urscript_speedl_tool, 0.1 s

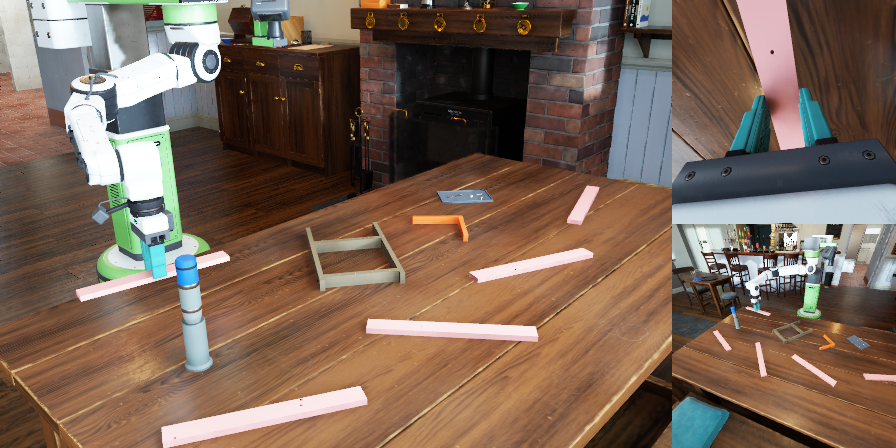R -386 544 1178, 0 100 0, -56 0 83, 34. Base. Camera 625, -1 36 93, 100 3 0

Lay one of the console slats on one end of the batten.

speedl(in_tool([-0.098, -0.025, -0.028, -0.01, -0.08, -1.17]), a=5)
rq_move(251)
set_base([0.000, 0.000, 0.00])
